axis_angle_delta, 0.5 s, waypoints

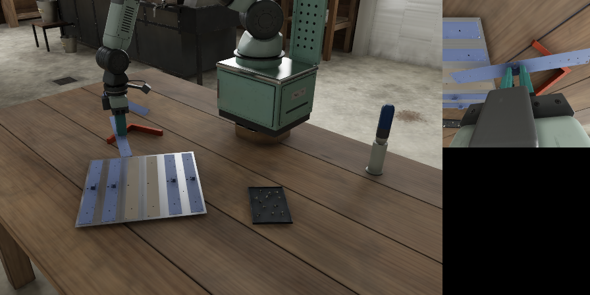R 405 -238 67, 1 0 -100, -43 -90 0, 17. Camera 975 748 609, -63 -61 -48, -70 72 0

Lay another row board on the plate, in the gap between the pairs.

position: 4.7 18.4 0.0; rotation: 0.01 0.05 -1.00 8.1; gripper: 0.0
